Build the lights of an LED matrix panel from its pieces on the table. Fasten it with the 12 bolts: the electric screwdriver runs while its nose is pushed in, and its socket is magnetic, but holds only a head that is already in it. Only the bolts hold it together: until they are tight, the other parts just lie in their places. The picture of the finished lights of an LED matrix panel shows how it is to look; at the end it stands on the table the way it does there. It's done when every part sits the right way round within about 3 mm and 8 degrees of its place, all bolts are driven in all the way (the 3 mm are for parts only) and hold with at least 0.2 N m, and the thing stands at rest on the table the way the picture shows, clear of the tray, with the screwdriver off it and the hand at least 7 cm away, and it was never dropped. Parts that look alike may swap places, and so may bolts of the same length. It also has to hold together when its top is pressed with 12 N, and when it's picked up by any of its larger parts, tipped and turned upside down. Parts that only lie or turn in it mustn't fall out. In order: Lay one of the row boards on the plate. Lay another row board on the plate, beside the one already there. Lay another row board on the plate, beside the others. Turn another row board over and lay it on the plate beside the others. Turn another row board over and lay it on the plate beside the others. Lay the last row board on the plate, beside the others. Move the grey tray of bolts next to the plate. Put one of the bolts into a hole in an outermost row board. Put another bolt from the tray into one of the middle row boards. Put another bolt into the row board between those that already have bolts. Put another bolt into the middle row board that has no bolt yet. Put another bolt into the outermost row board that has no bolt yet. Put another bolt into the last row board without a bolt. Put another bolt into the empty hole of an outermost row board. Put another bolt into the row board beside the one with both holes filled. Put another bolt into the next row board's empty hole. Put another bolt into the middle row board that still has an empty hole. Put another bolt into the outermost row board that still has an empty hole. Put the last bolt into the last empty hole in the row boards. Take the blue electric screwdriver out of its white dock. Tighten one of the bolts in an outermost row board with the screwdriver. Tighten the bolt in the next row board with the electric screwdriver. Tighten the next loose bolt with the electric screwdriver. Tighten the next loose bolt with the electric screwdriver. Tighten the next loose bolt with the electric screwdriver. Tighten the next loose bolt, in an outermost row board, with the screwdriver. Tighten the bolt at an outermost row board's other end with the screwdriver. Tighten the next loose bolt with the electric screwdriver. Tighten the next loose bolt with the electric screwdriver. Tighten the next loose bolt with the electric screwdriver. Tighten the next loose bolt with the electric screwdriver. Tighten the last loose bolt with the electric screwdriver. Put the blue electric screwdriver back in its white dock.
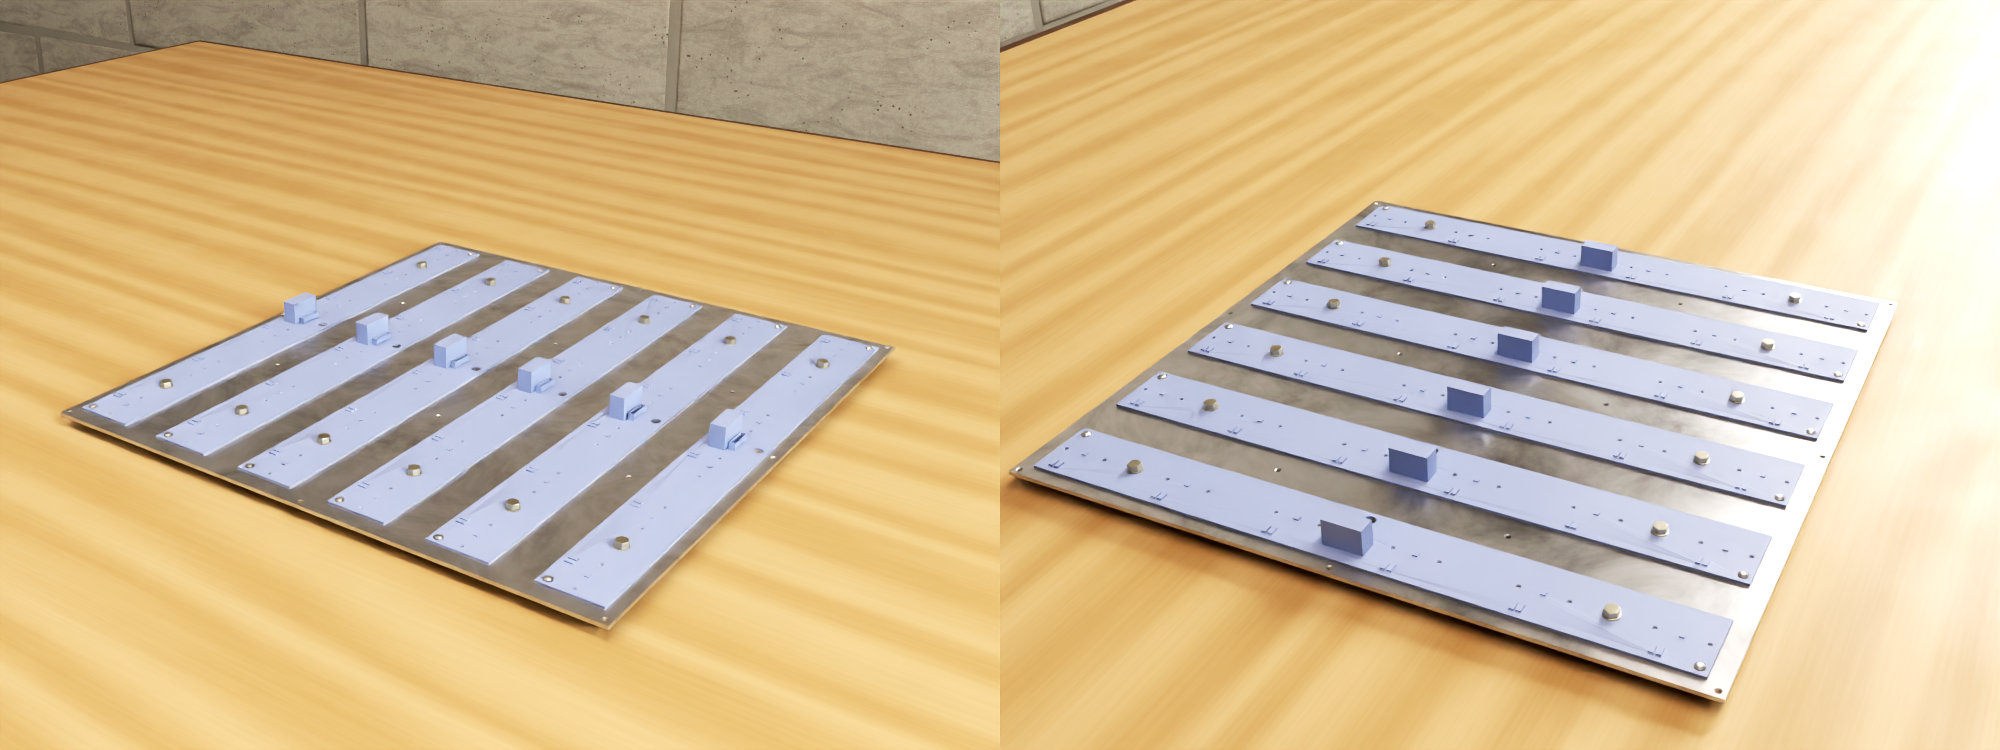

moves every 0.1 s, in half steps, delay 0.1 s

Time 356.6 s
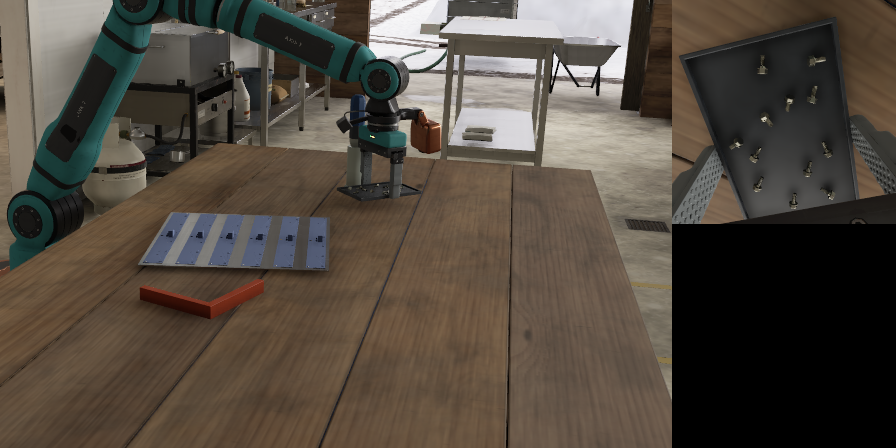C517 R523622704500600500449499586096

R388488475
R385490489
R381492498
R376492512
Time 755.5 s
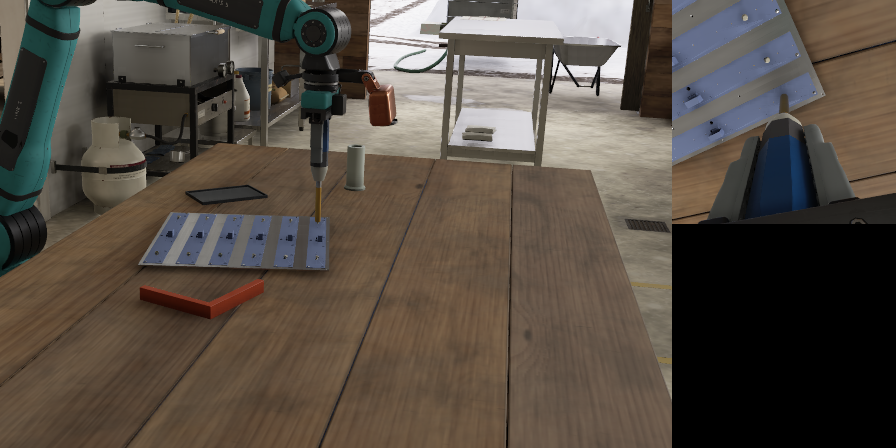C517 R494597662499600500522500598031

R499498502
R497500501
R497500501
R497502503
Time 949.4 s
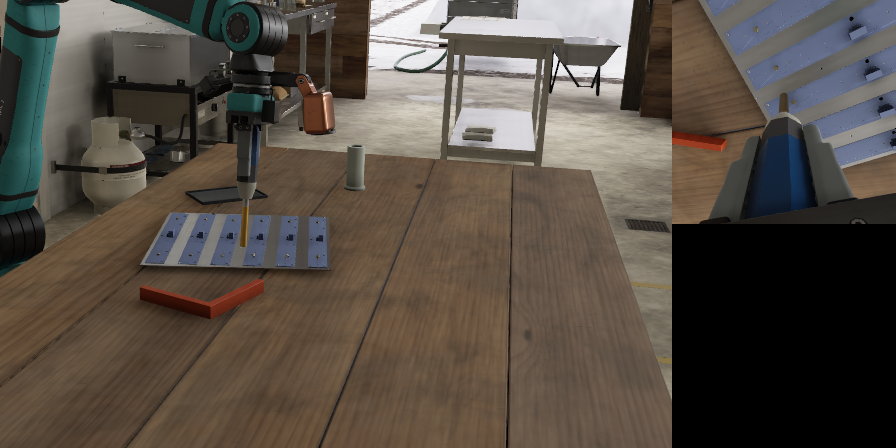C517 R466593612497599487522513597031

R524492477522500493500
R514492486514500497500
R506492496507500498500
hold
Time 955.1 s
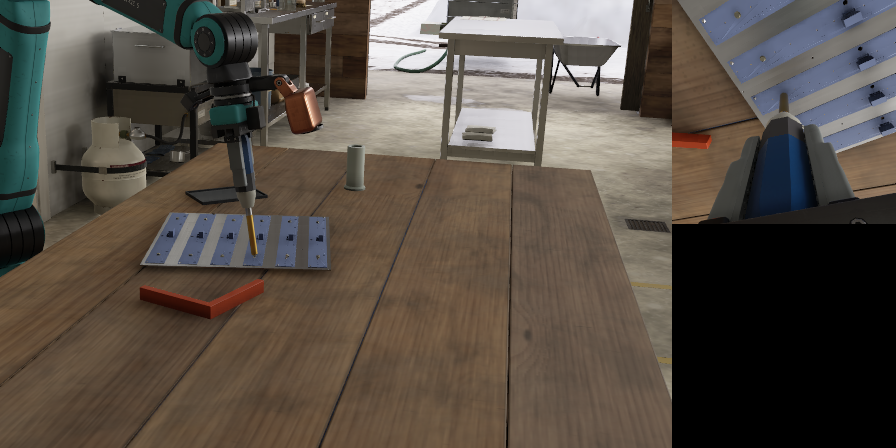C517 R465597612514599492522505597031

R510496495507500511500
R513496494510500514500
R514496492511500517500
R514494490511500517500
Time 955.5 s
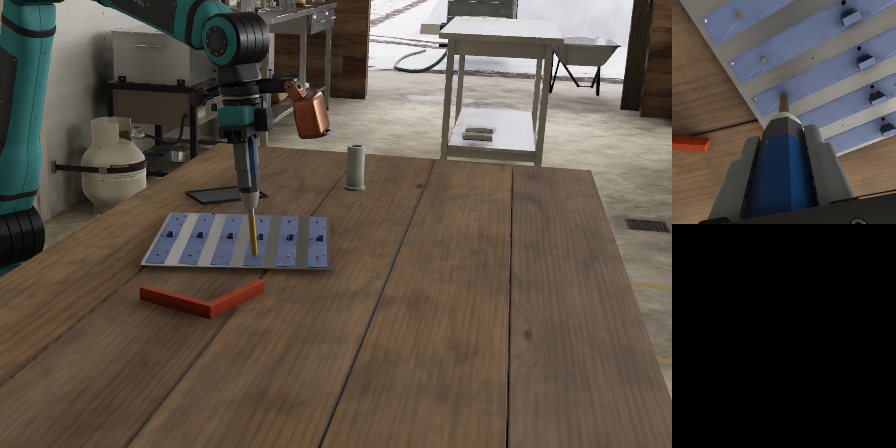C517 R467597611508600495522503597031

R514494492510500514500
R510496495
R505498498
R502500501
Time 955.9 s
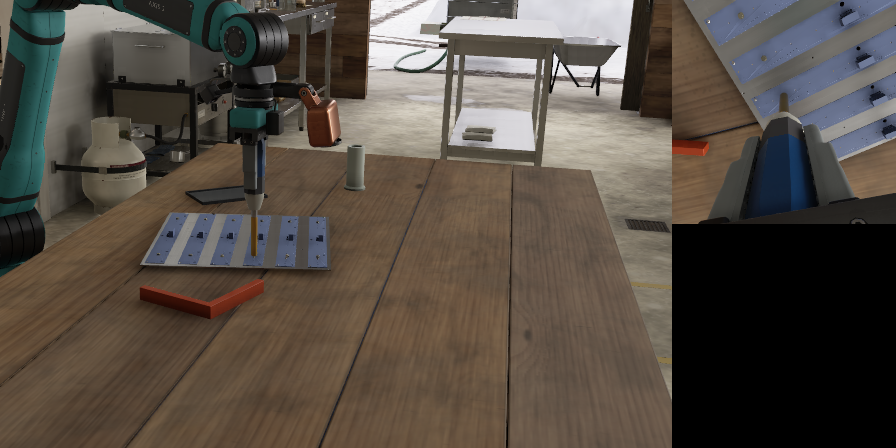C517 R469597609500600500522500598031

hold
R497502501
hold
R497504501
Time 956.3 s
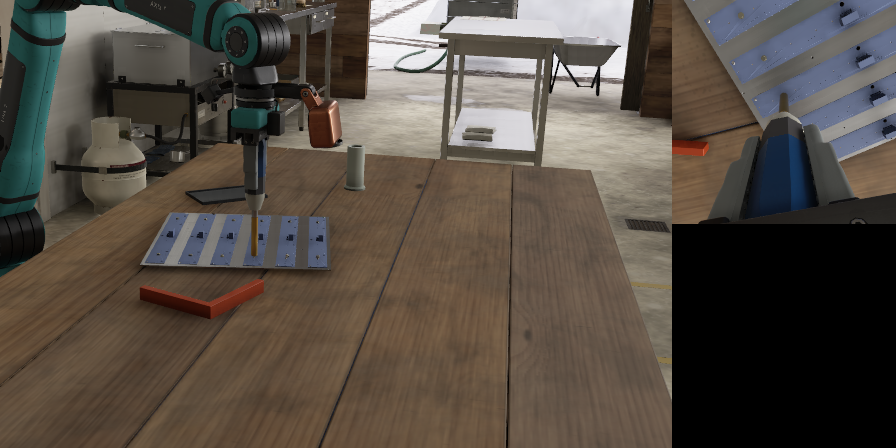C517 R469597609499600500522500598031

R499502504
hold
hold
R499502502
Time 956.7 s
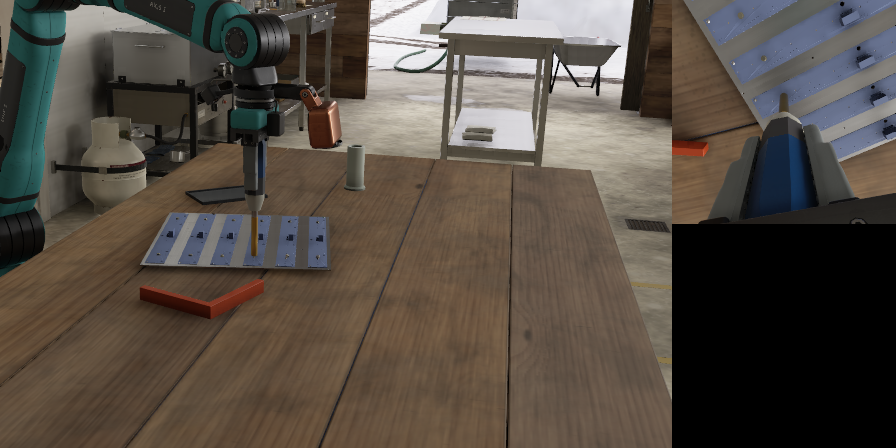C517 R469597609500600500522500598031

R500504500503500499500
hold
R497504501
R497506501
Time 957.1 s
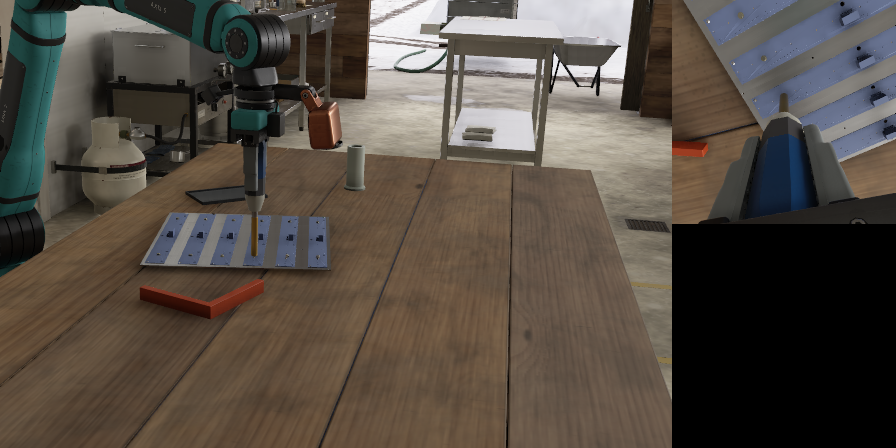C517 R469597609499600501522500598031

hold
R499506502
hold
R499506502
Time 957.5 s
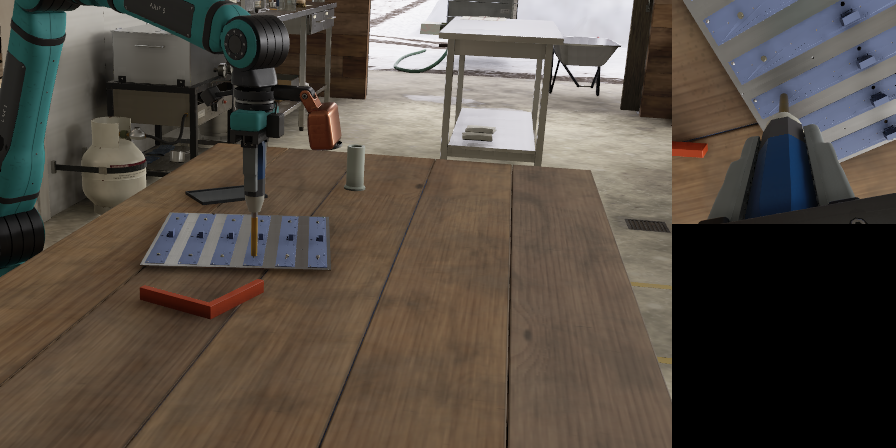C517 R469598609500600501522499598031

hold
R497508501
hold
R497508501
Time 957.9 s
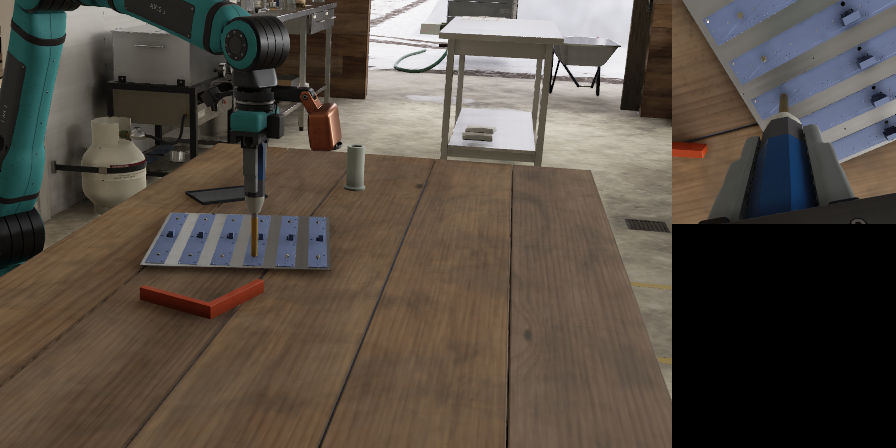C517 R469598609500600501522499598031

hold
hold
hold
hold
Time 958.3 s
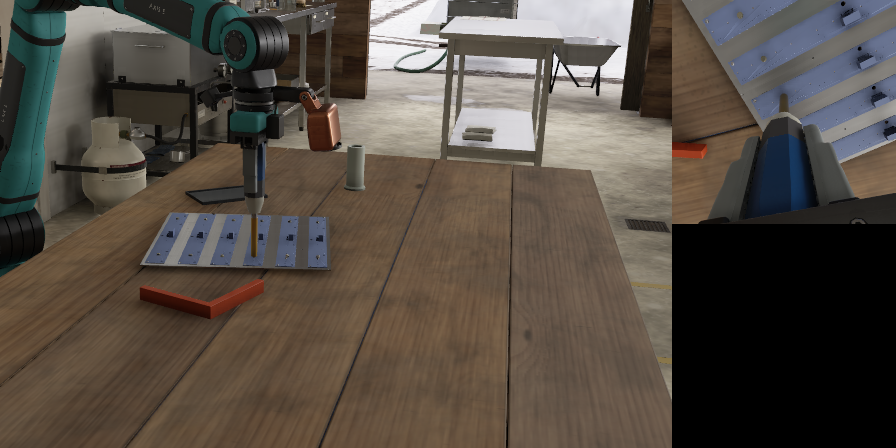C517 R469598609500600501522499598031

hold
hold
hold
hold
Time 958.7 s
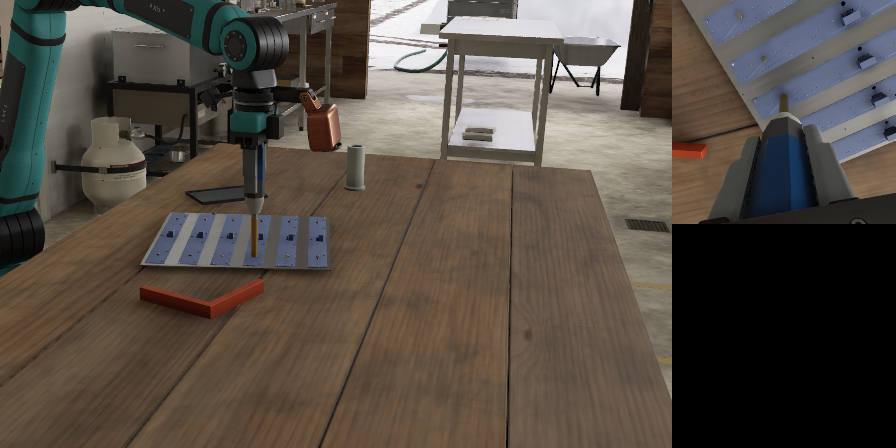C517 R469598609500600501522499598031

hold
hold
hold
hold
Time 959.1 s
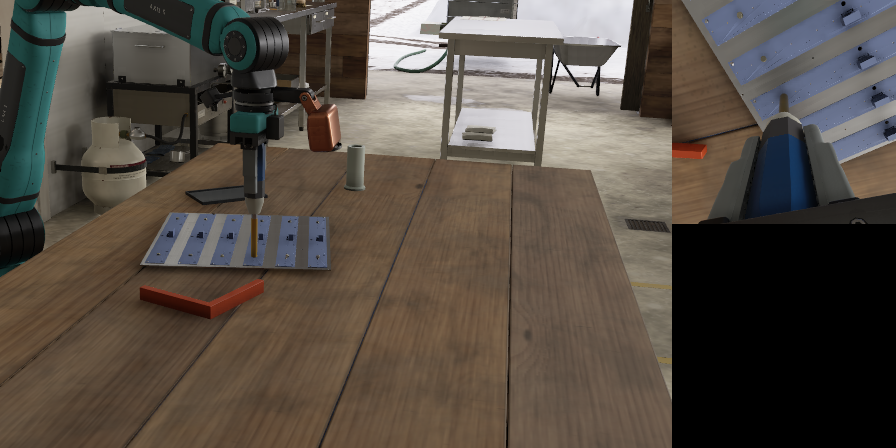C517 R469598609500600501522499598031

hold
hold
hold
hold
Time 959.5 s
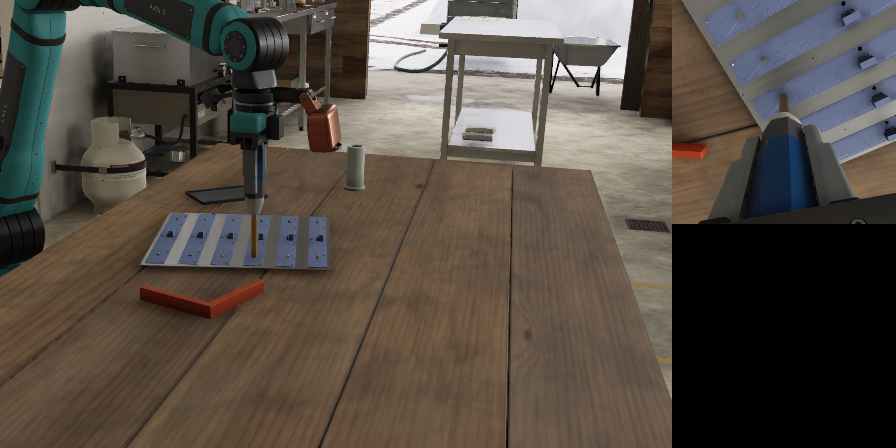C517 R469598609500600501522499598031

hold
hold
hold
hold
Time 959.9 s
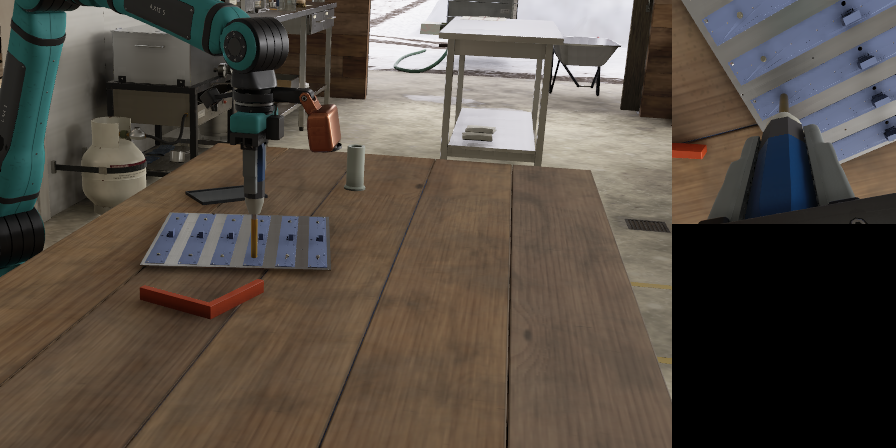C517 R469598609500600501522499598031

hold
hold
hold
hold
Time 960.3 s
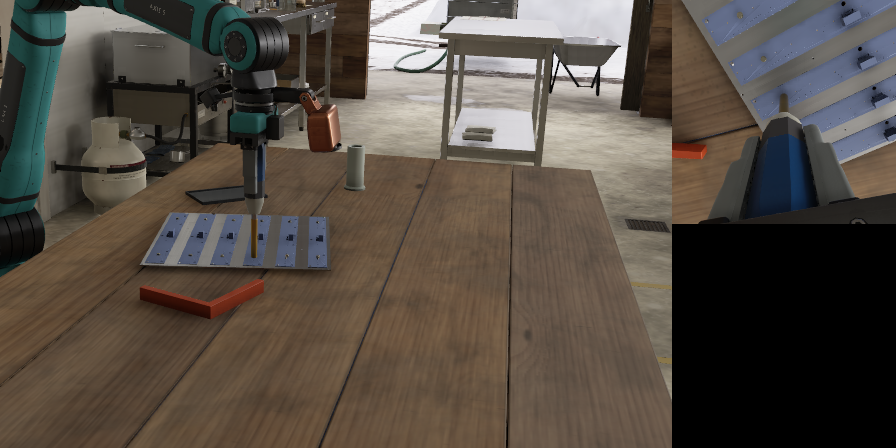C517 R469598609500600501522499598031

hold
R499506502
hold
R499508504
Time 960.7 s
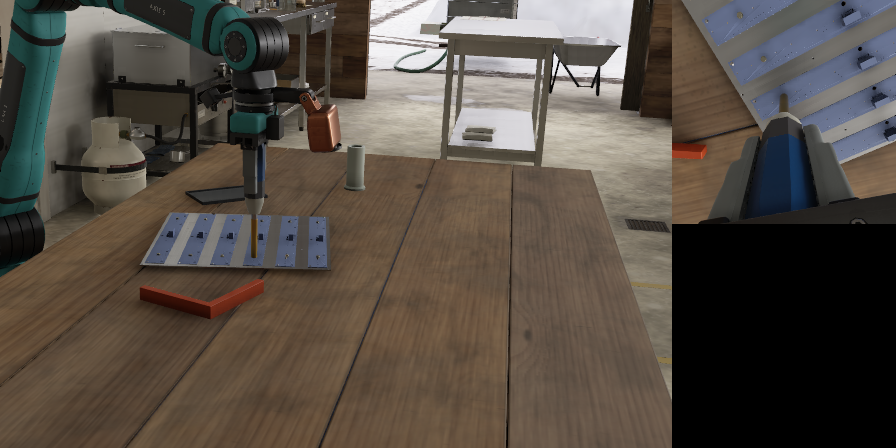C517 R469598609500600501522499598031

hold
hold
hold
hold
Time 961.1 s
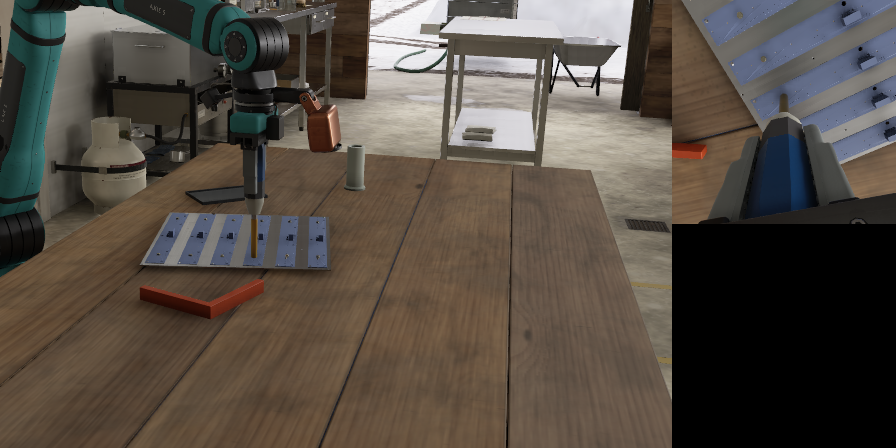C517 R469598609500600500522500598031

hold
hold
hold
hold
hold
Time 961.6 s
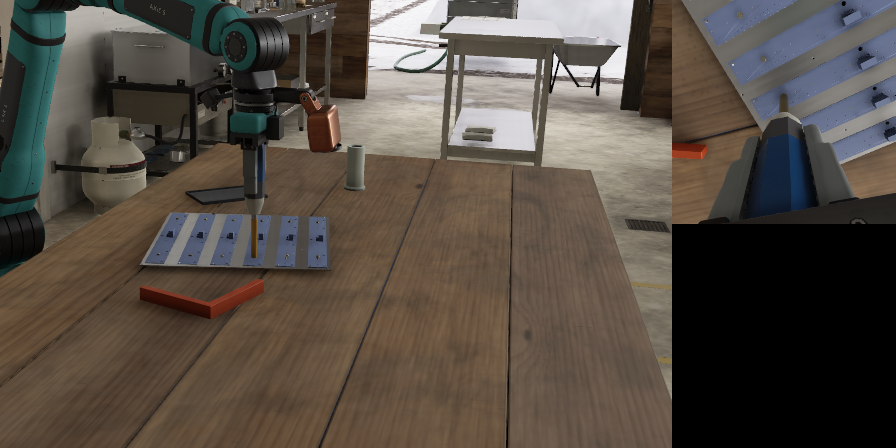C517 R469598609500600500522500598031

hold
hold
hold
hold
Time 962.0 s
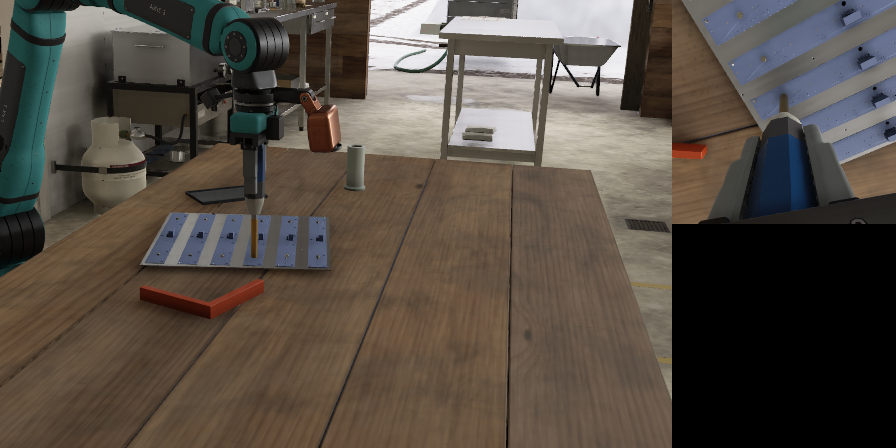C517 R469598609500600500522500598031

hold
hold
hold
hold
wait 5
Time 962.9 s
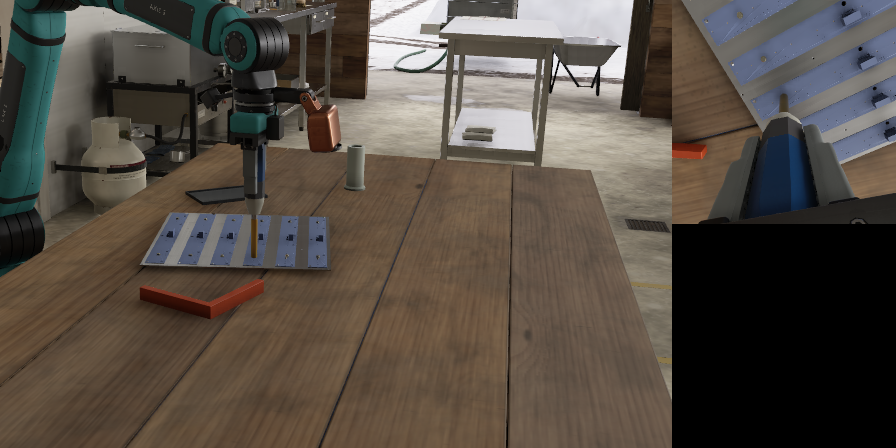C517 R469598609500600500522500598031

hold
R499504502
R499500502
R499496502
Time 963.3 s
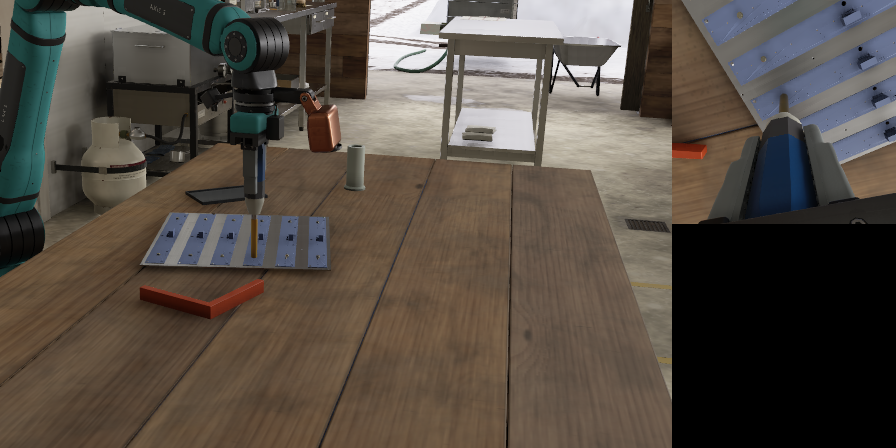C517 R469598609500600500522500598031

R497490503
R499490508496500499500
R500492517491500501500
R505496527482500504500
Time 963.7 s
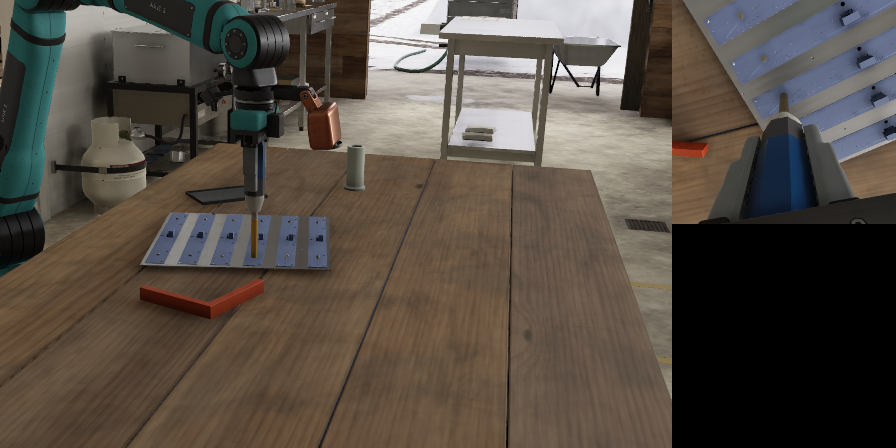C517 R469597609500600499522501598031

R506498534474500505500
R509500540470500506500
R508502541468500505500
R508502541468500505500
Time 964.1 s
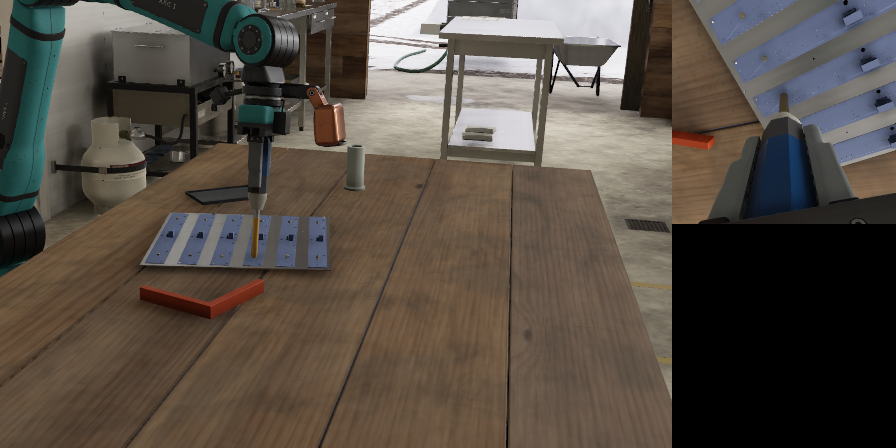C517 R470598614496599485522515596031

R508502541470500506500
R508500537474500505500
R505498532479500505500
R503492520486500503500
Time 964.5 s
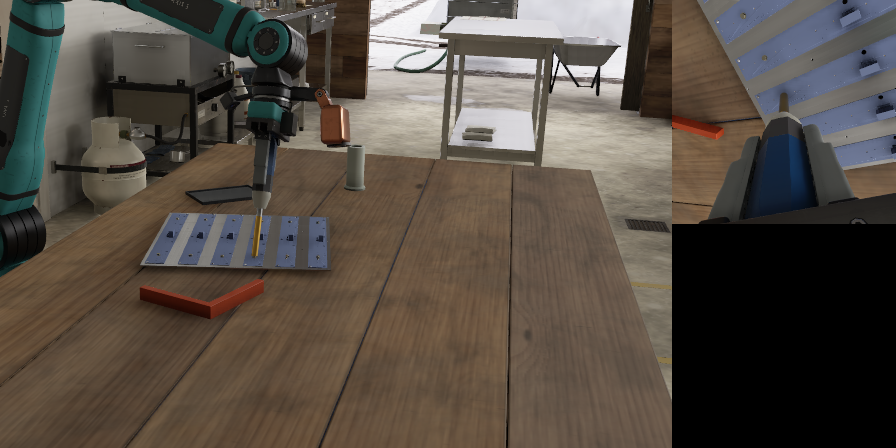C517 R471599619492594466521535591031

R499488508
R499482502497500501500
R500476500503500499500
R507472494510500497500
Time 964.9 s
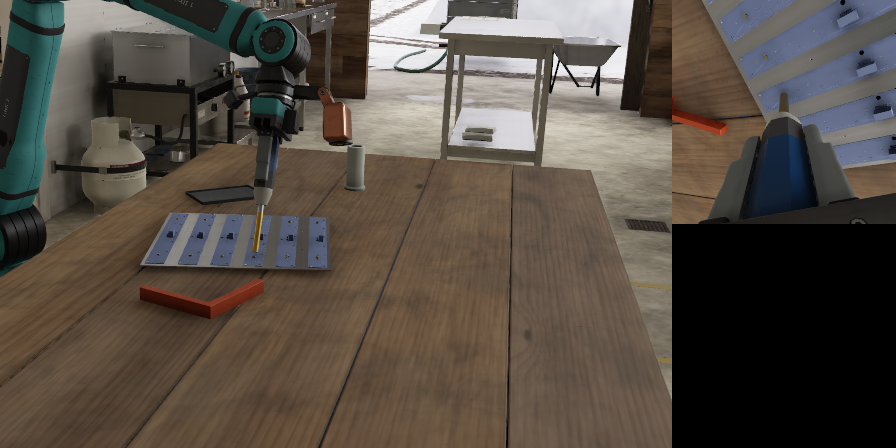C517 R472598621491592461520540589031

R516470485517500496500
R525472473524500494500
R532478465531500492500
R536482460535500492500
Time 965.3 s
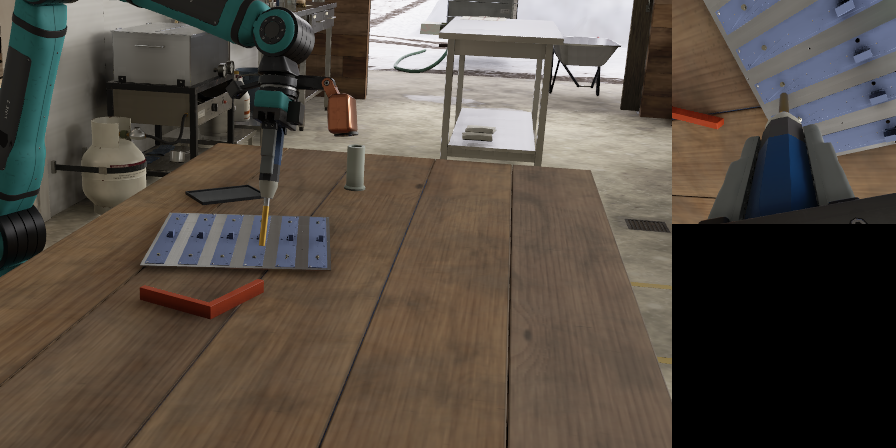C517 R475594619493595470521531593031

R539488459538500491500
R538490461538500491500
R536492466533500491500
R527494474526500493500
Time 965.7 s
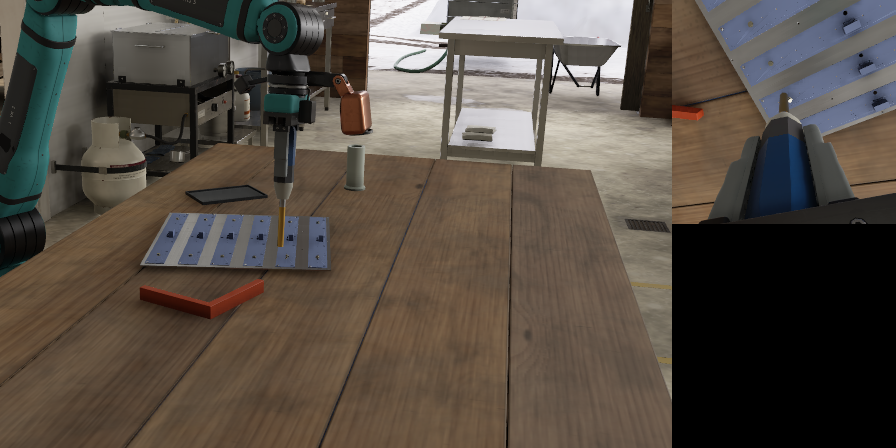C517 R481593612498600491522510597031

R515494482517500496500
hold
hold
hold
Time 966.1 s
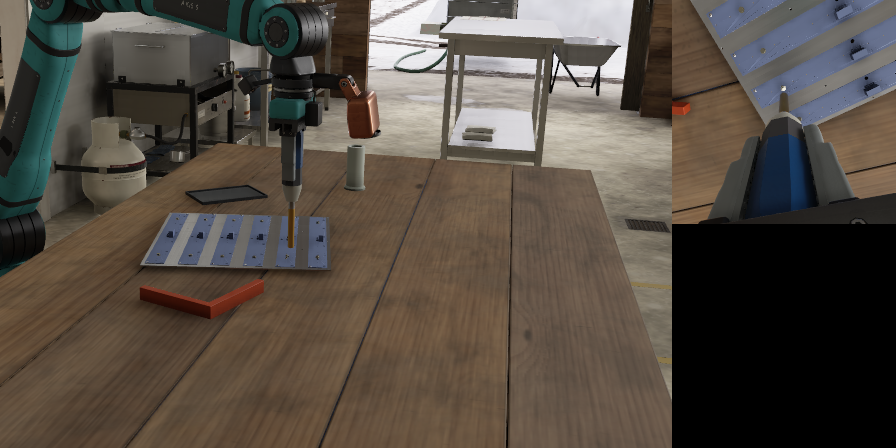C517 R484592609500600500522500597031

hold
hold
R499494502
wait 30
R499496502499500502500
R505500504497500507500
R510502508495500513500
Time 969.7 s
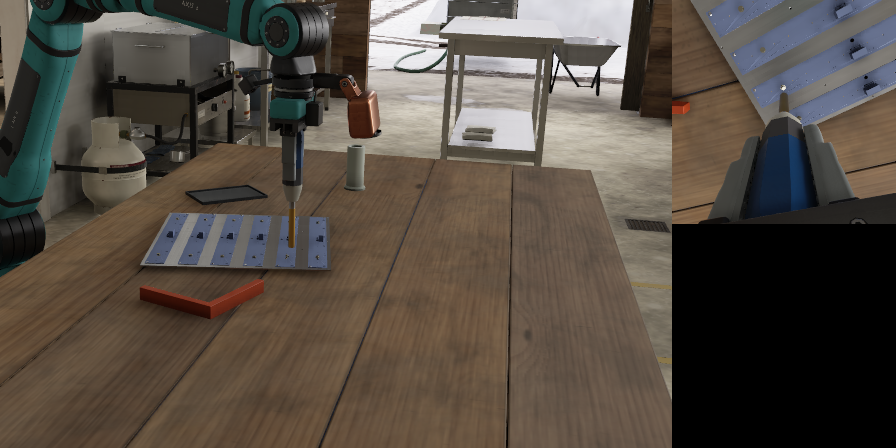C517 R485592609500600500522500597031

R513506511492500516500
R512508515491500518500
R512508515491500518500
R512510515492500516500
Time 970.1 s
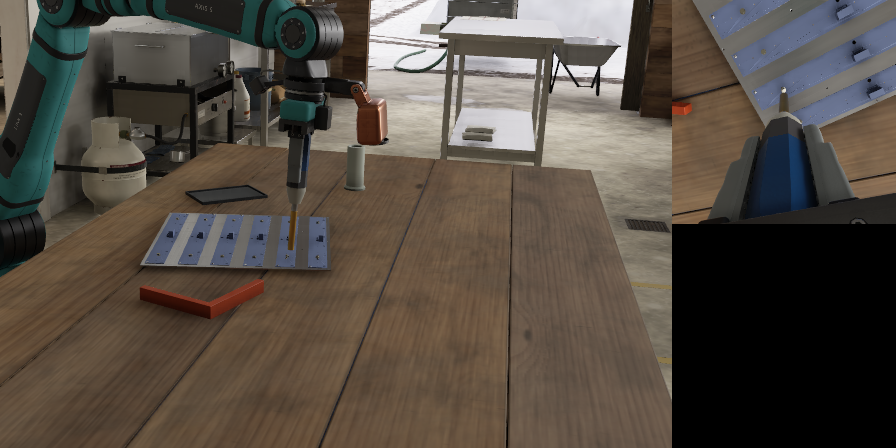C517 R486594610493600498522504597031

R505508508496500511500
R499508504
R497504503
R497502501
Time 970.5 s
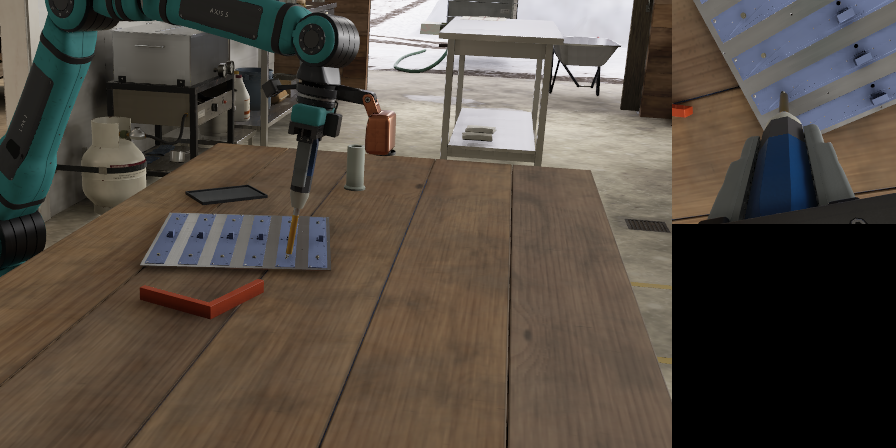C517 R488596611485599494521509597031

hold
R498498499
R496498499
hold
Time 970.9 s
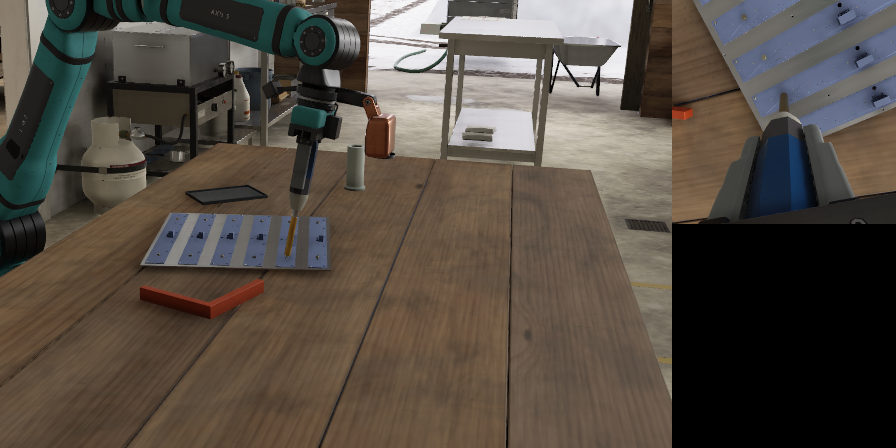C517 R488597611484598494521510597031

R494498500
R494500500
R492500499
R493500497500500500500
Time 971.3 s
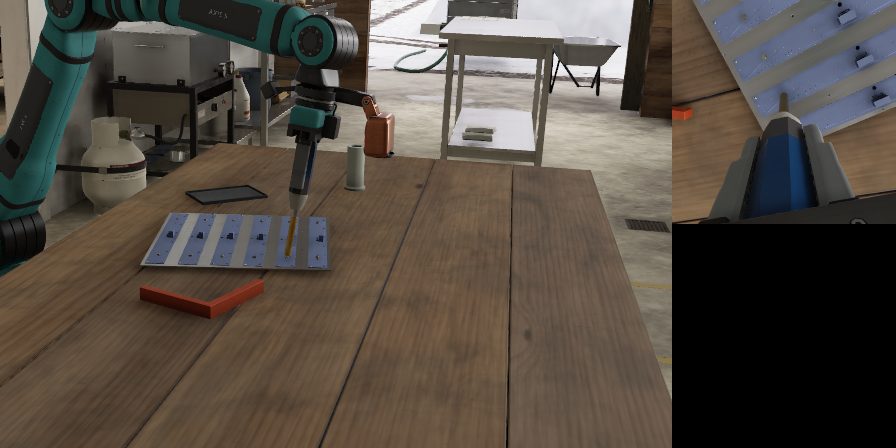C517 R487597611485599494521509597031

R489498496502500494500
R483498494503500491500
R479496494504500484500
R477496494504500482500
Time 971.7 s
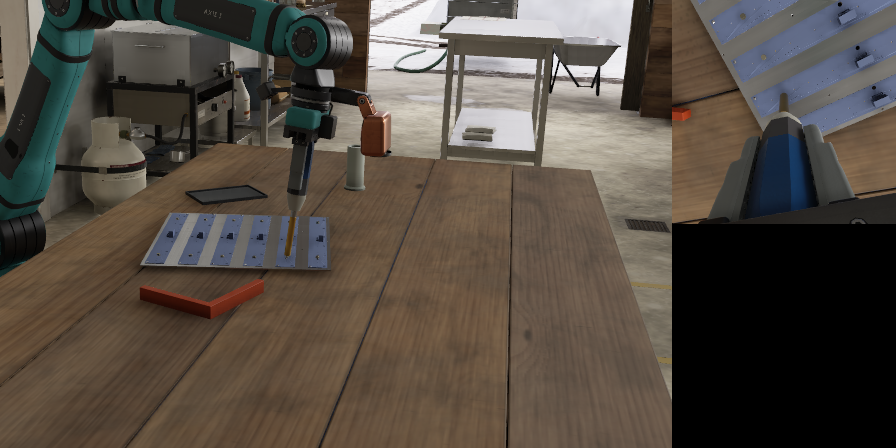C517 R486597611488599496522506597031

R477496494504500482500
R478496492506500485500
R483498494
R493500497
